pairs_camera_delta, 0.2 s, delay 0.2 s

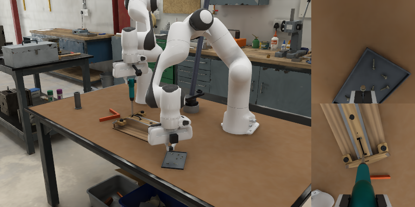R -133 -122 1674, 1 94 33, -86 18 -48, 35. L 66 199 1370, 2 95 32, 95 -12 30, 2. Camera 686, -1 -95 -33

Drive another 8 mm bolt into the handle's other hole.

R: position x=+1 y=+4 z=+2 rotation rx=-0.2 ry=+0.1 rz=-0.1 grip=-34 | L: position x=-13 y=-66 z=-14 rotation rx=+5.1 ry=-2.1 rz=+3.2 grip=-2
